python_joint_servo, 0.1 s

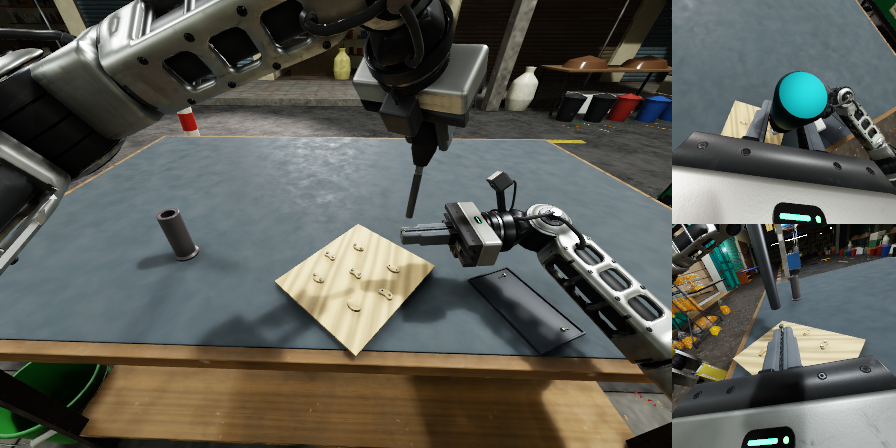R joints 35 39 -28 91 -53 71 -72, 460 -101 106, -2 99 -10, 100 2 1, 2. L joints 103 10 -71 98 -110 82 -127, 466 -100 270, 58 -41 -71, -57 -82 0, 35. Torso joints 253. Base. Camera 127 4 380, 79 4 -61, 5 -100 0
right.servo_j([0.607, 0.686, -0.489, 1.590, -0.925, 1.232, -1.251])
right.gripper.move(0.002)
left.servo_j([1.802, 0.181, -1.243, 1.703, -1.923, 1.432, -2.208])
left.gripper.move(0.035)
torso.move(0.253)
base.move(0.000, 0.000, 0.000)

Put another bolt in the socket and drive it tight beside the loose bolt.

right.servo_j([0.585, 0.686, -0.468, 1.597, -0.903, 1.218, -1.256])
right.gripper.move(0.003)
left.servo_j([1.798, 0.185, -1.245, 1.714, -1.929, 1.430, -2.201])
left.gripper.move(0.000)
